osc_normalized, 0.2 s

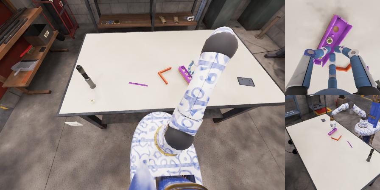R 519 -258 82, -4 12 -99, -31 94 13, 12, tips 0 -14 146, 12 7 147, -12 7 147. Base. Camera 5 148 701, 48 -2 -88, -5 -100 0

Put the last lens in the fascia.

[-0.010, 0.038, 0.039, 0.000, 0.000, 0.000, 0.98, 0.000, 0.036, -0.001, -0.033, -0.021, -0.001, 0.032, -0.021, -0.001, 0.000, 0.000, 0.000]
